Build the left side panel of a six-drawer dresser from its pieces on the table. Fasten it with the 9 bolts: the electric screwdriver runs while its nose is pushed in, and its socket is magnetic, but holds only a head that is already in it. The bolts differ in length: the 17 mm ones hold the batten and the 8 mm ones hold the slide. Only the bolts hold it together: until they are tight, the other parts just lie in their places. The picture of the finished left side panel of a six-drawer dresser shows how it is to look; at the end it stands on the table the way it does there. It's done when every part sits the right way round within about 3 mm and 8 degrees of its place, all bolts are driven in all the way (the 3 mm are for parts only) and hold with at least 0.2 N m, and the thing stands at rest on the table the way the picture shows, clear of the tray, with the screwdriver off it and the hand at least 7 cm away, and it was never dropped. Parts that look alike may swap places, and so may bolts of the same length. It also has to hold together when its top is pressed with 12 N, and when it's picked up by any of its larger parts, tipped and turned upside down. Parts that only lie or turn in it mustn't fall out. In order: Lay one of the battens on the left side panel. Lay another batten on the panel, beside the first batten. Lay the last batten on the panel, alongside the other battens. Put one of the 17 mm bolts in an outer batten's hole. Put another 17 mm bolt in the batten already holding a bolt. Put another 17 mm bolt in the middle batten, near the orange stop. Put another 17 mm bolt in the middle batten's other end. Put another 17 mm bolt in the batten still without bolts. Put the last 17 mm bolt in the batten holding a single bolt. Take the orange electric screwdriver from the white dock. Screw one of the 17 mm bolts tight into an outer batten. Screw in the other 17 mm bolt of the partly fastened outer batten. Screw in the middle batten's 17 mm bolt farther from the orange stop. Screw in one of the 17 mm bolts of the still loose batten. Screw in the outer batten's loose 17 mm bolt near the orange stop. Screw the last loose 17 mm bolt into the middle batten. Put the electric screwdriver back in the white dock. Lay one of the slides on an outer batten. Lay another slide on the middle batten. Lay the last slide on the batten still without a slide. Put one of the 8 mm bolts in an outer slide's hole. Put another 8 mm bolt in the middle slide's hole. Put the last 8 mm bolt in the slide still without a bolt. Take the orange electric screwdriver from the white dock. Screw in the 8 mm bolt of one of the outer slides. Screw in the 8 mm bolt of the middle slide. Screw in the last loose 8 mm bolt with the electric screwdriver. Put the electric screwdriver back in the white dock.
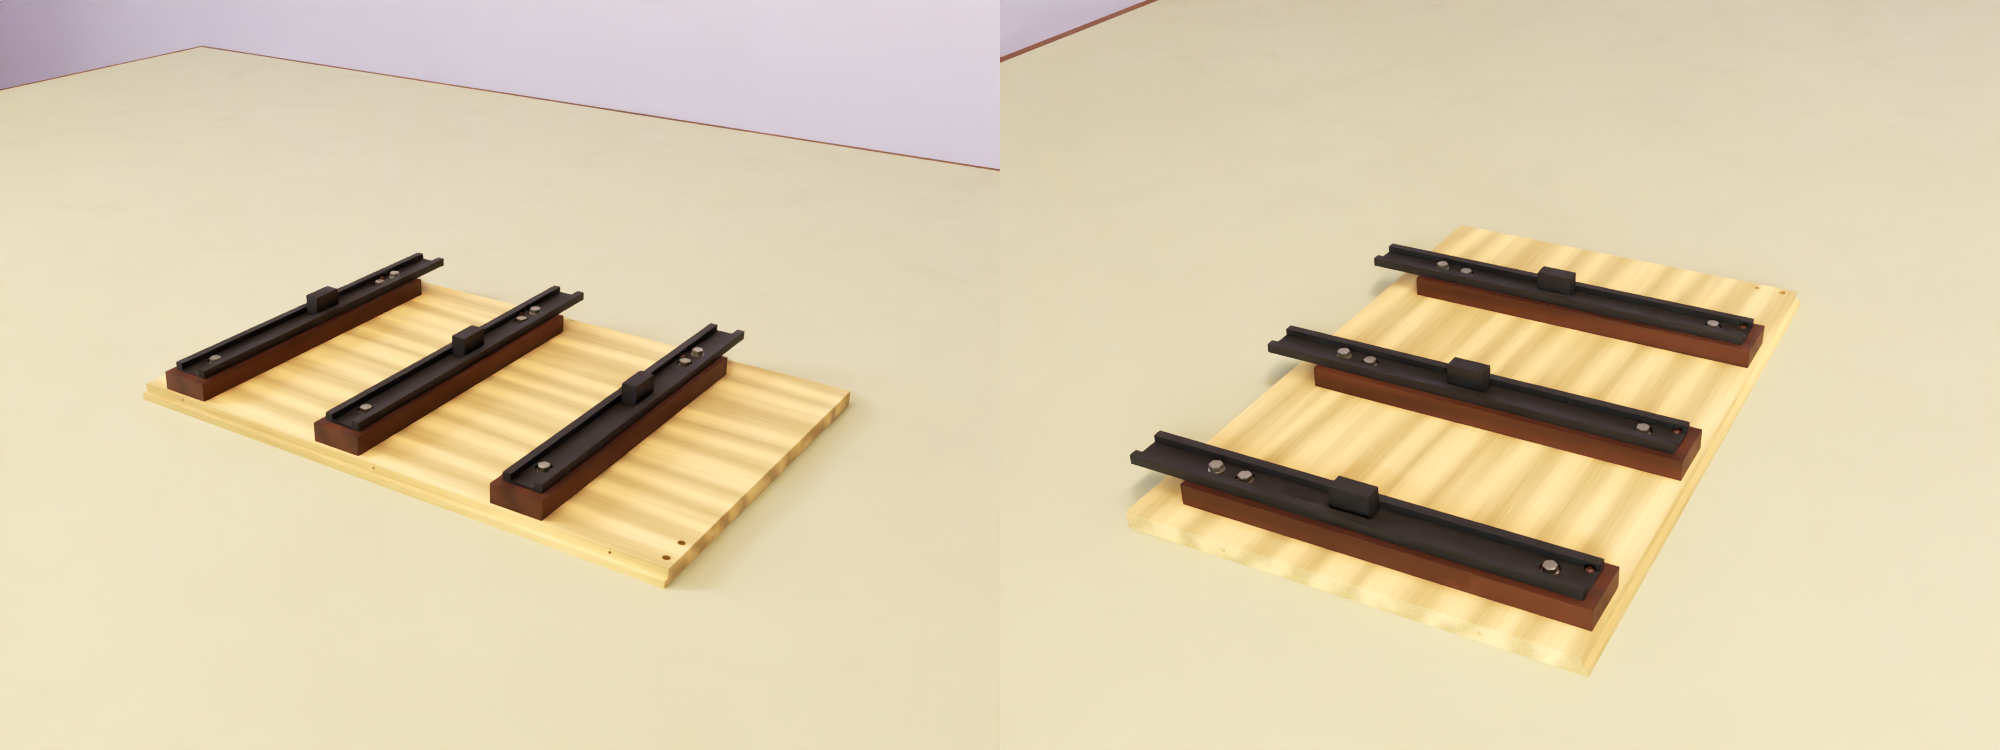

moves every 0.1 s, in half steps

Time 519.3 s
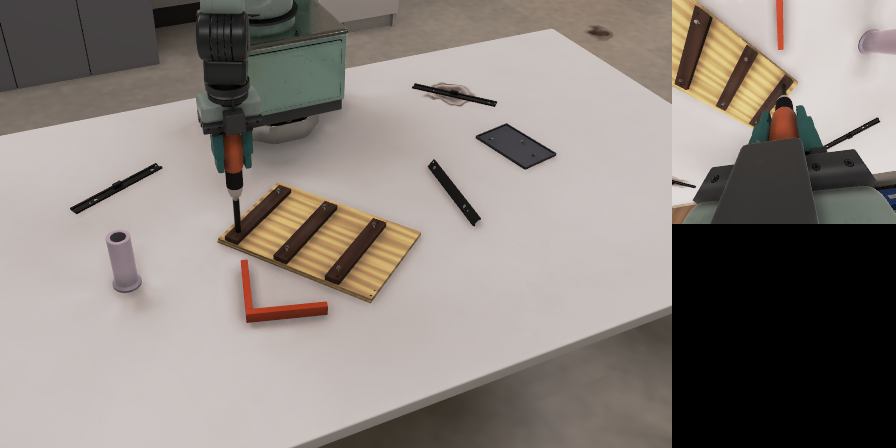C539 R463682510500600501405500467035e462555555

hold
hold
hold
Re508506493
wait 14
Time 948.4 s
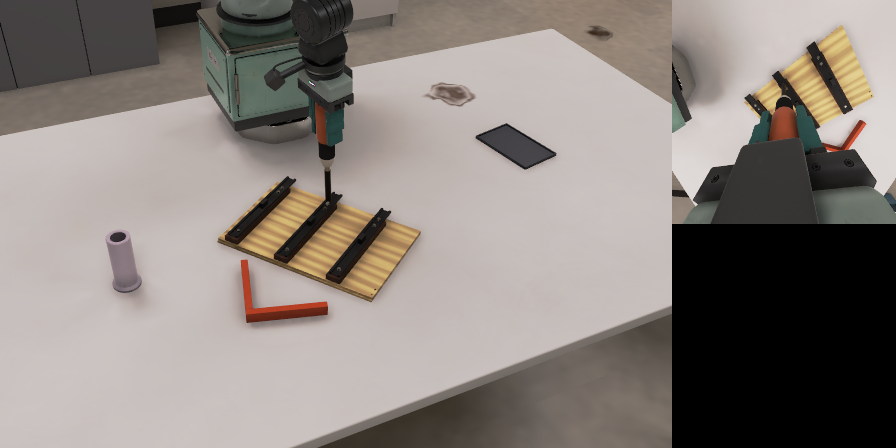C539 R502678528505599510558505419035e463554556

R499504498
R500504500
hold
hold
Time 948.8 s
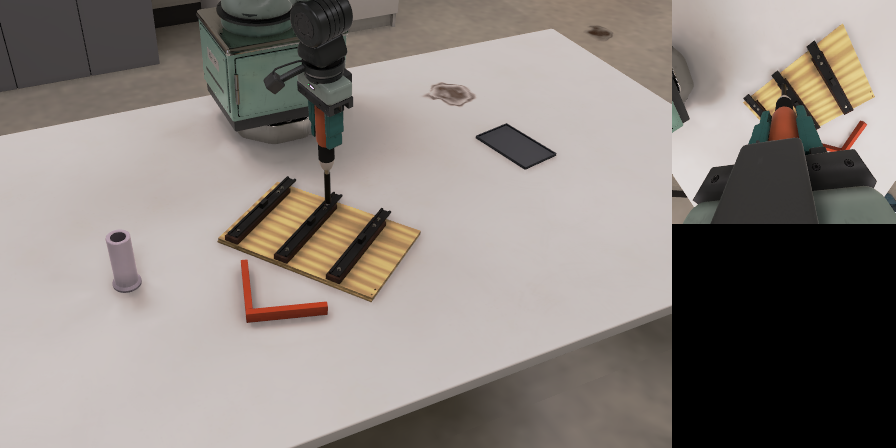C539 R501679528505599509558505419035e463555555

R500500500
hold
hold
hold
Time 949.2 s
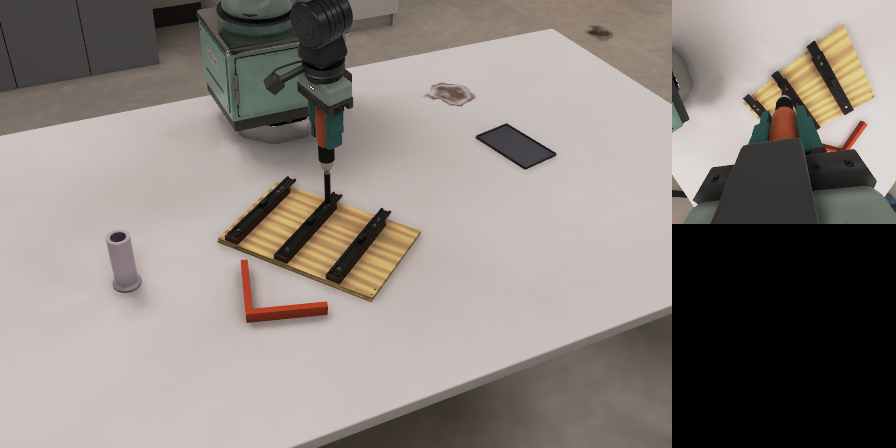C539 R501679528505599510558505419035e463555555

hold
hold
hold
hold
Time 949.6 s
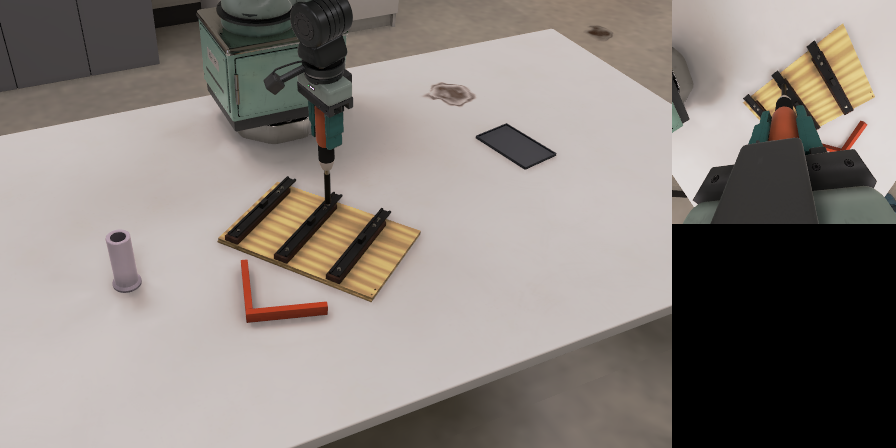C539 R501679528505599510558505419035e463555555

R500500500
hold
R500500500
hold
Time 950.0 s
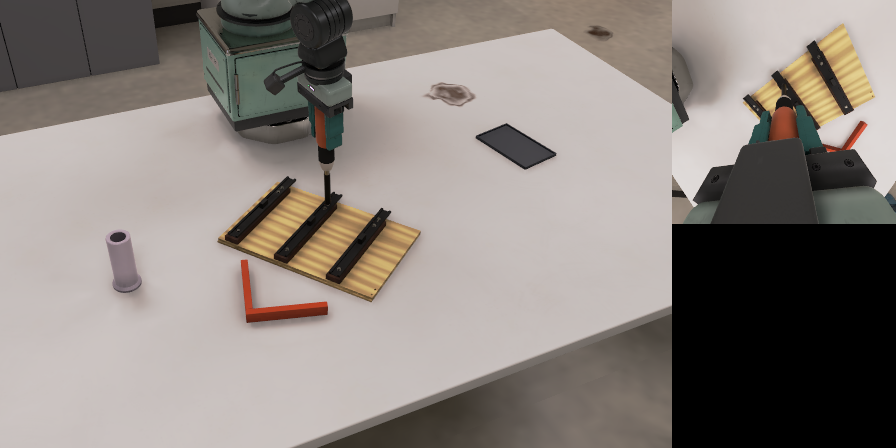C539 R501679528505599509558505419035e463555555

hold
hold
hold
hold
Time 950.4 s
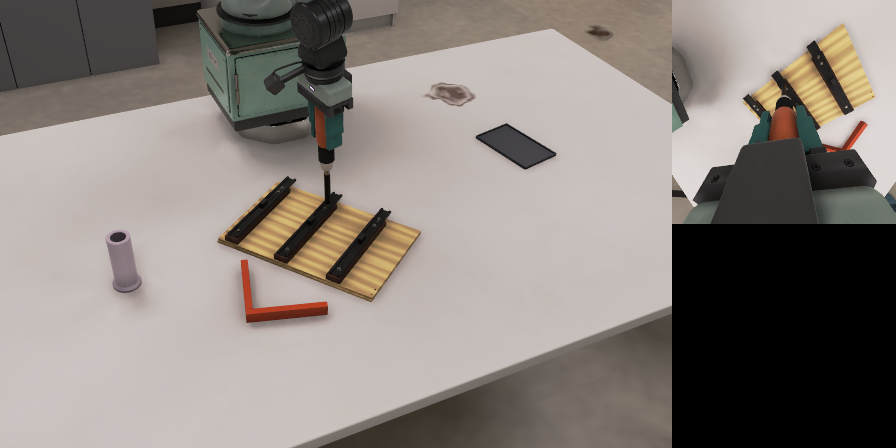C539 R501679528505599510558505419035e463555555

hold
hold
R500500500
R494502490507500496500
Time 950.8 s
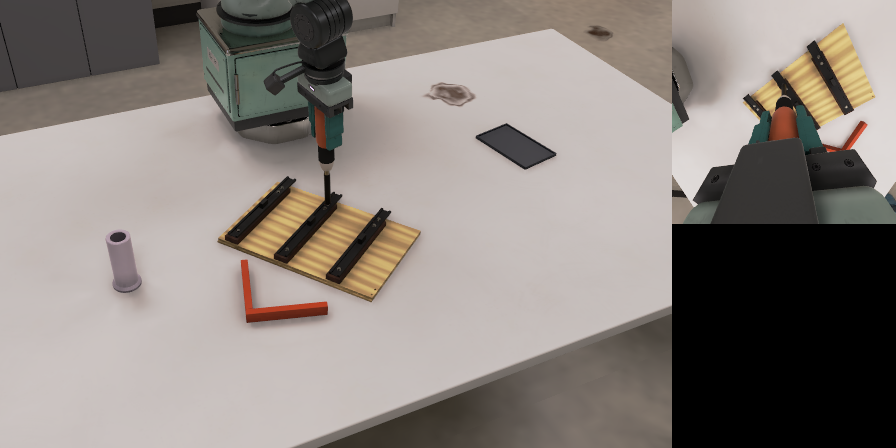C539 R501679528505599510558505419035e463555555

R487504480516500491500
R483508469523500487500
R481512465526500485500
R481516462527502483500
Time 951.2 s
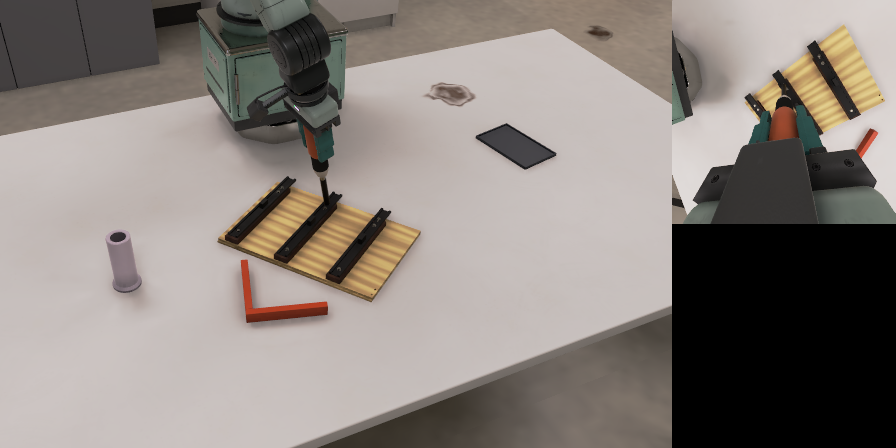C539 R498681521514595528559515421035e452564546

R480520463527502483500
R482524464526500485500
R483524466526500485500
R484524470523500487500
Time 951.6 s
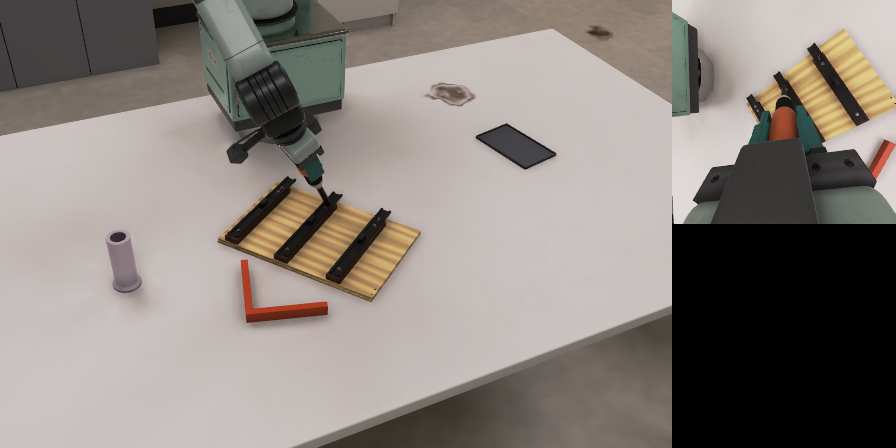C539 R494685514525584548561525425034e442581536

R486522476517502490500
R492516486514516504500
R497508495512532521500
R501504497516552537500
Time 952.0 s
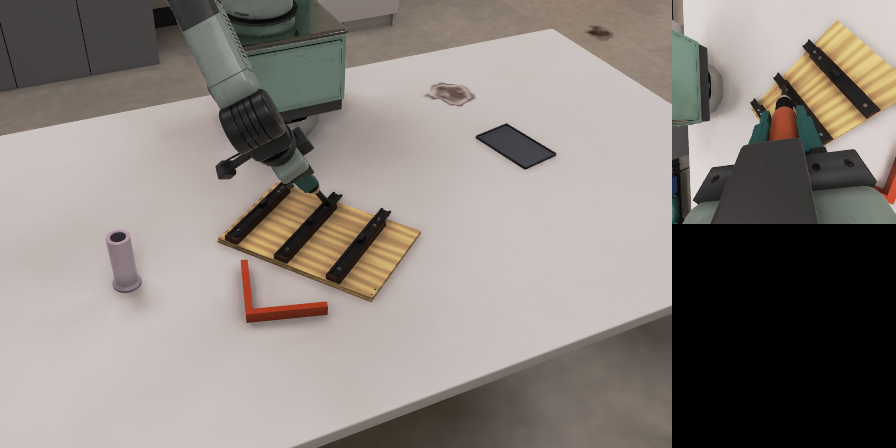C539 R492687511530578555547538420035e441589532

R501502497520566548500
R500502496523574554500
R498504497523574554500
R498504497524574551500
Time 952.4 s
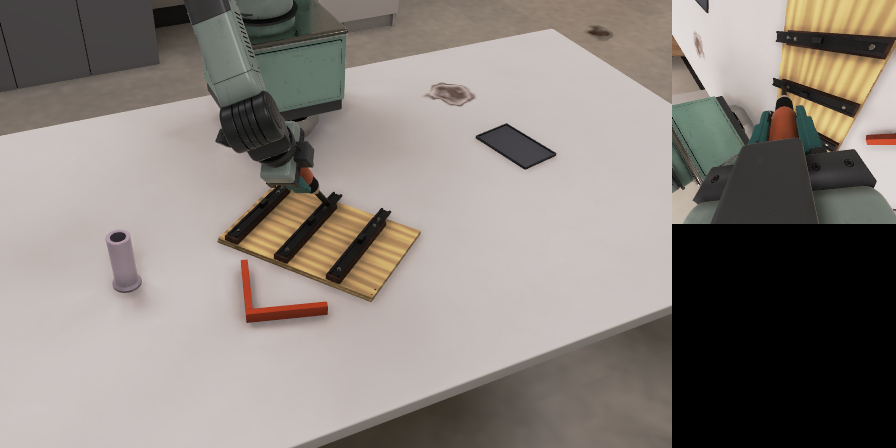C539 R492688511530579554484560422035e449585532

R498502497523574554500
R499502498523574554500
R499502498523574554500
R498502497522568547500
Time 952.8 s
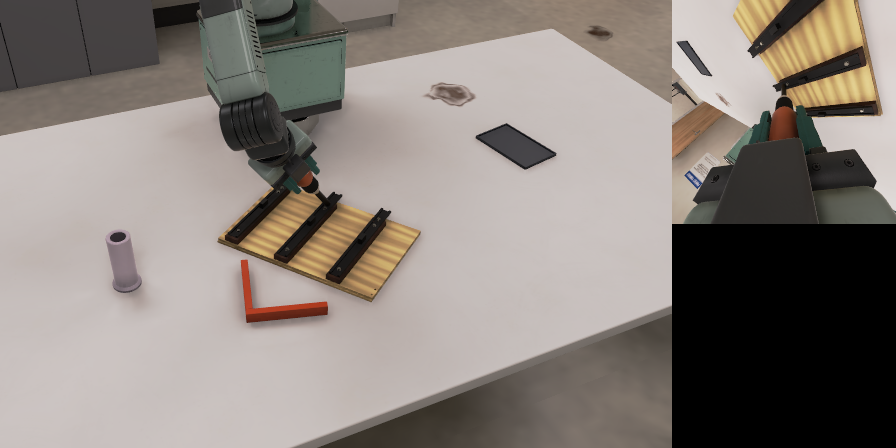C539 R492688511530579554432557453035e457582532

R498502497520560544500
R500500500511544533500
R503498505500524521500
R504494507492508511500
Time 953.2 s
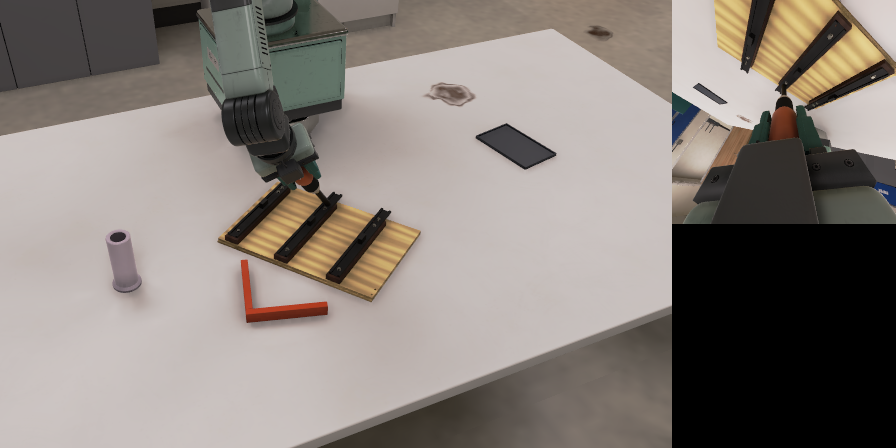C539 R492687511528581552410541485035e463580533

R504494507492502507500
R503498505493500504500
hold
hold
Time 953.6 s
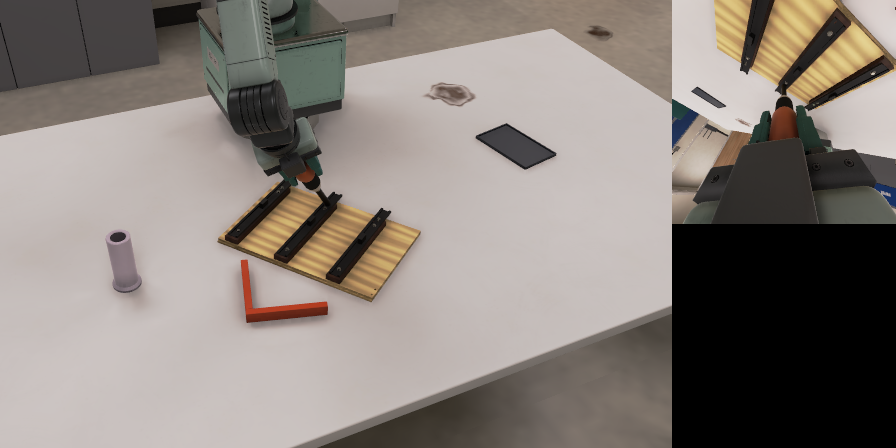C539 R493686512527583550409539485035e464577535

hold
hold
hold
hold
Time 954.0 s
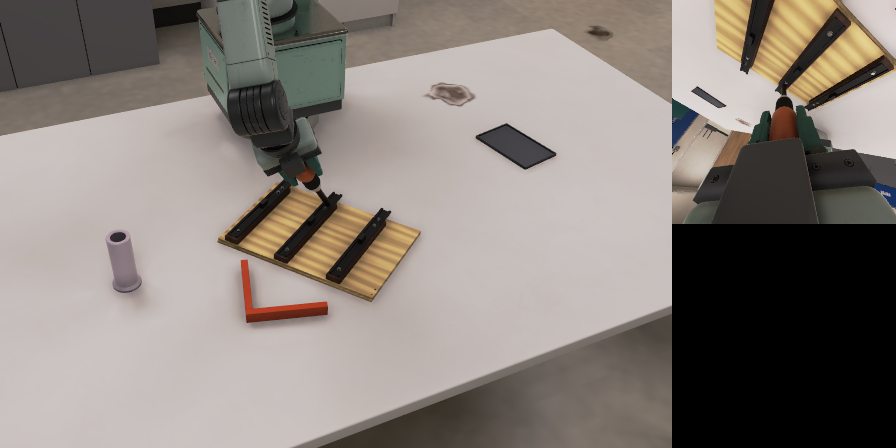C539 R493686512527582550409539485035e464577535

hold
hold
hold
hold
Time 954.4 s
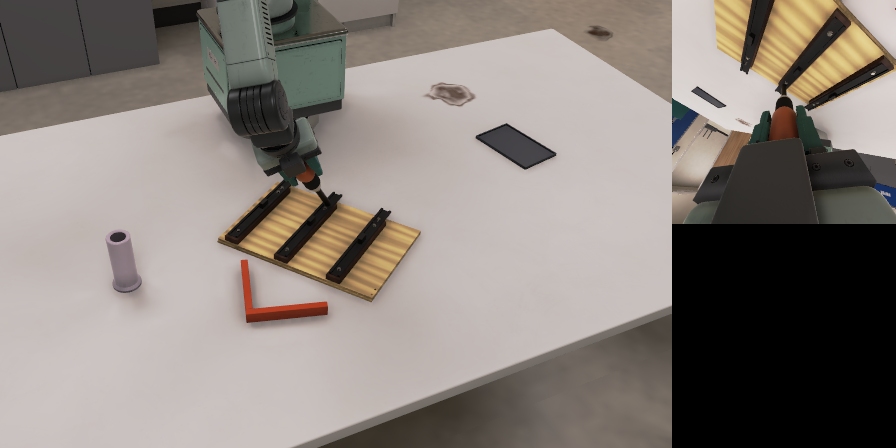C539 R493686512527582550409539485035e464577535

hold
hold
hold
hold
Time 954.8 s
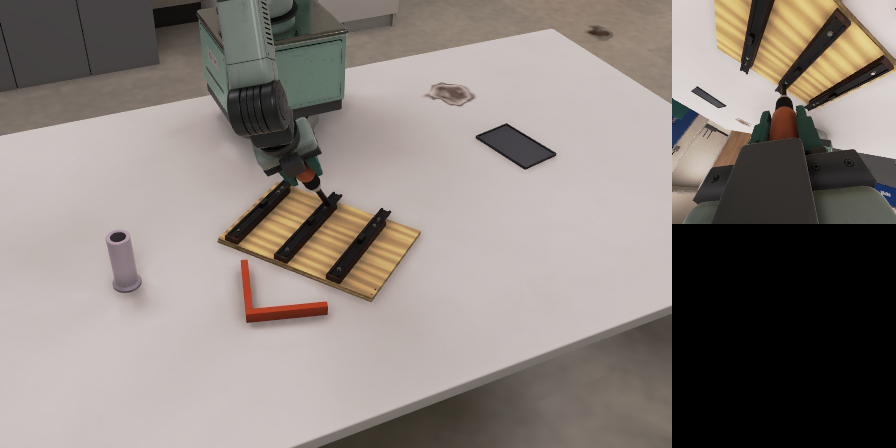C539 R493686512527582550409539485035e464577535

hold
hold
hold
hold
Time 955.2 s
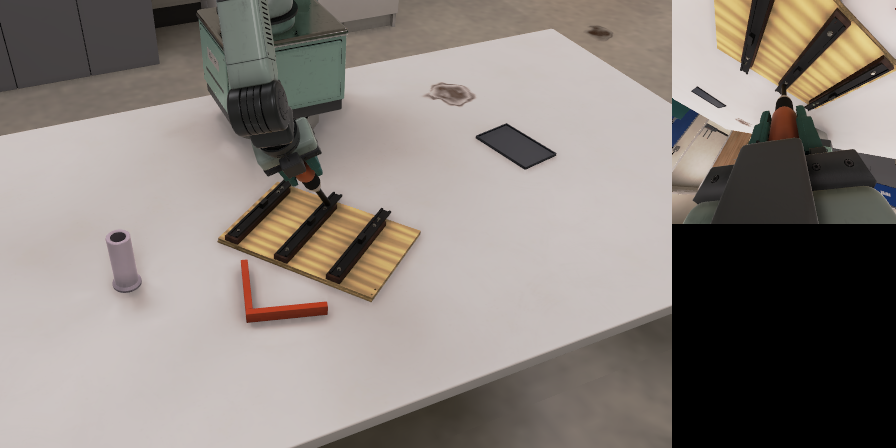C539 R493686512527582550409539485035e464577535

hold
hold
hold
hold
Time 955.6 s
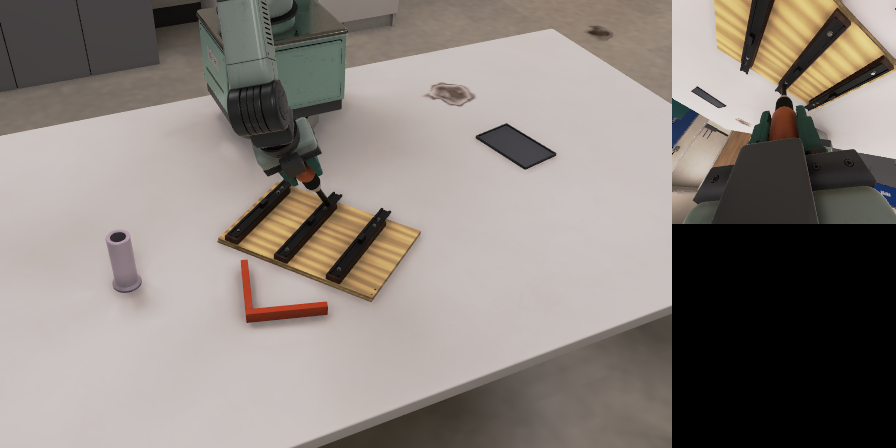C539 R493686512527582550409539485035e464577535

hold
hold
hold
hold
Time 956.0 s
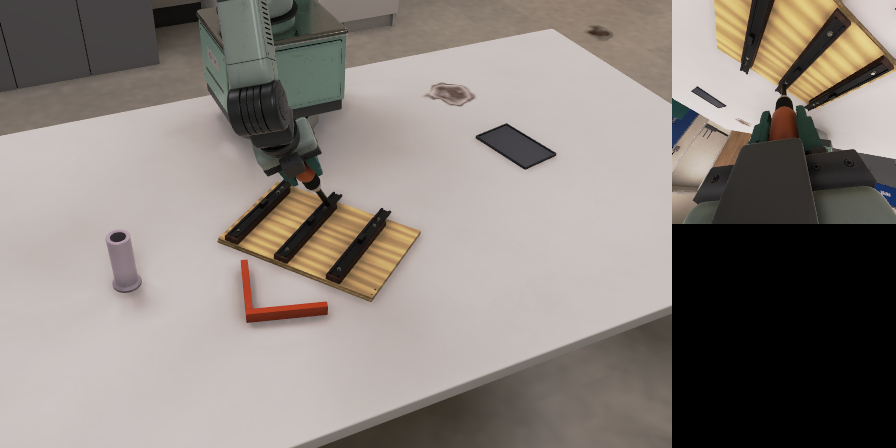C539 R493686512527582550409539485035e464577535

hold
hold
hold
hold
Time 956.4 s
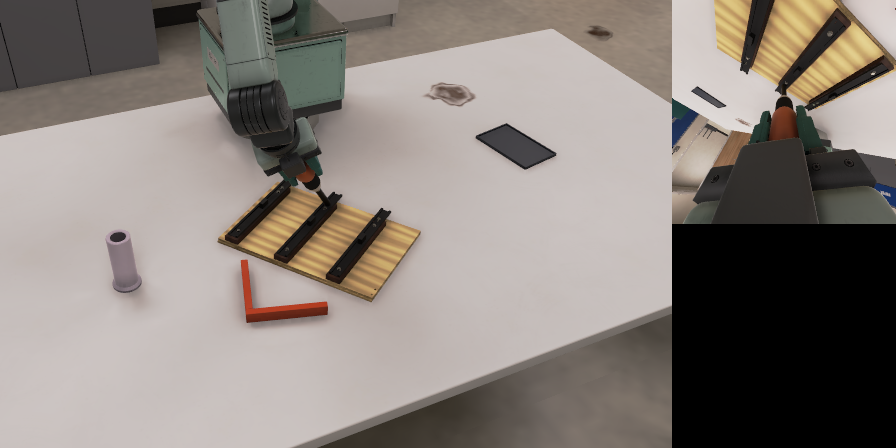C539 R493686512527582550409539485035e464577535

hold
hold
hold
hold
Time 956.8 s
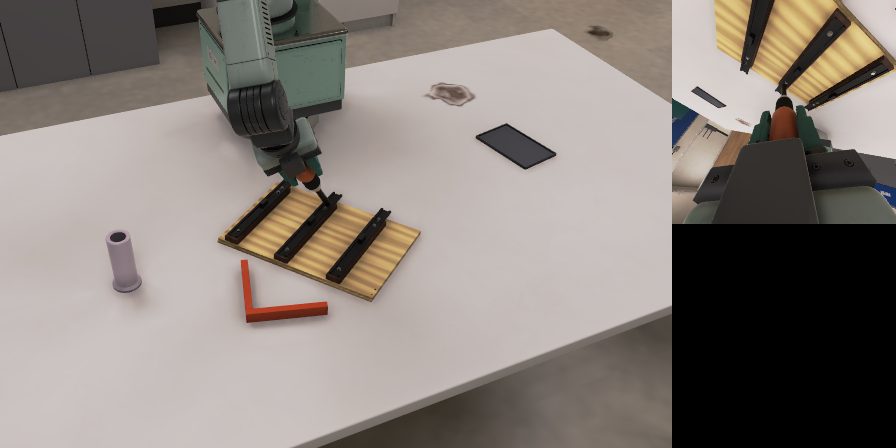C539 R493686512527582550409539485035e464577535

hold
hold
hold
hold
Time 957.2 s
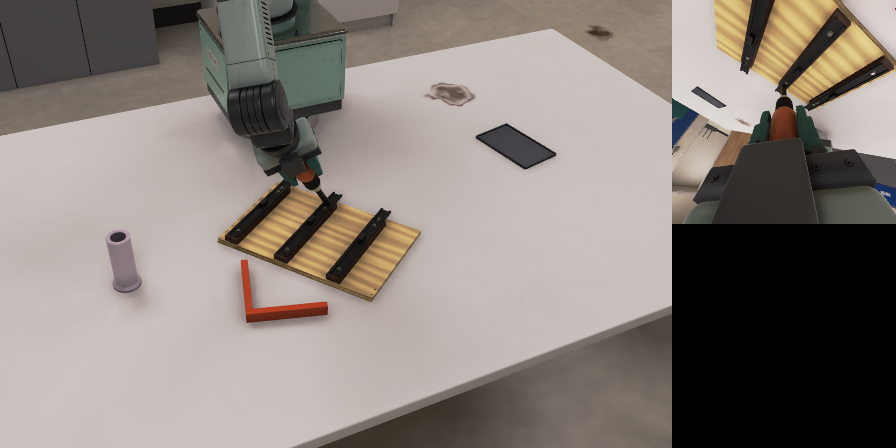C539 R493686512527582550409539485035e464577535

hold
hold
hold
hold
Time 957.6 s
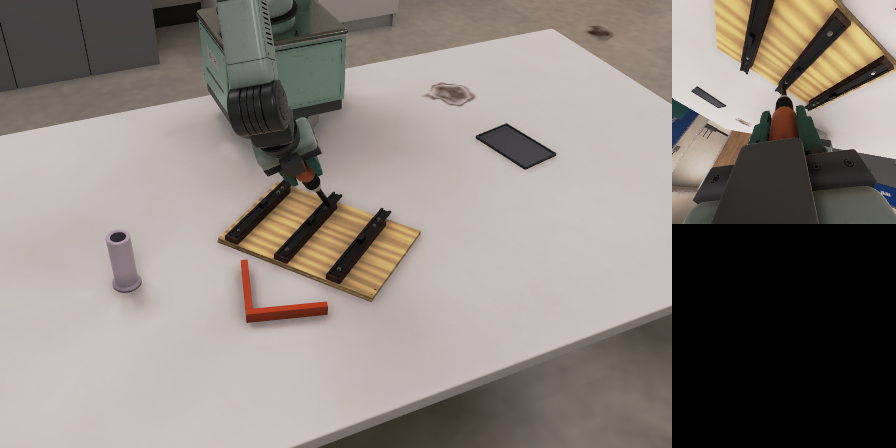C539 R493686512527582550409539485035e464577535

R499500498498500501500
R498496497500500500500
R500492500495500503500
R506484510488500507500
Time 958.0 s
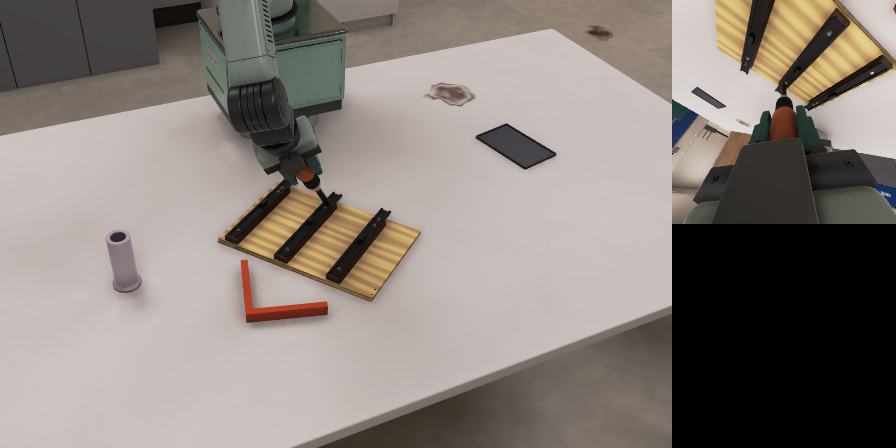C539 R493686512526584548409538484035e464576535

R512480521479500512500
R516478530474500515500
R519478535470500516500
R521480538469498517500
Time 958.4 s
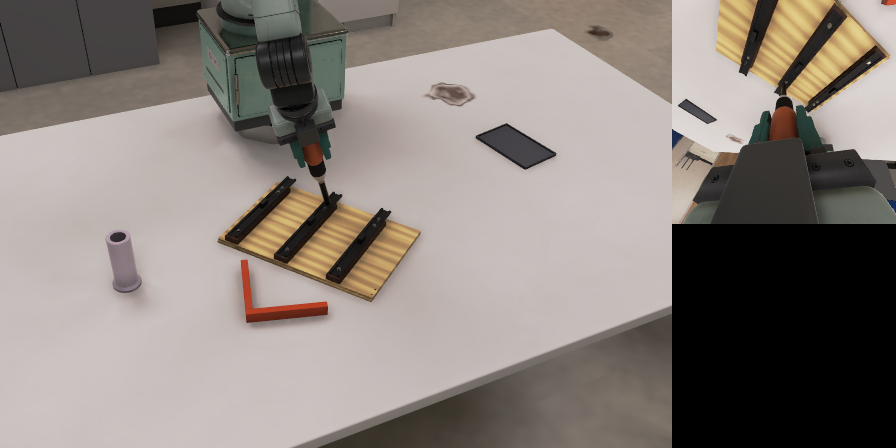C539 R497682519516594530405524478035e470563546

R524482539469498517500
R524486539469500517500
R520490537472500516500
R517492534476500514500
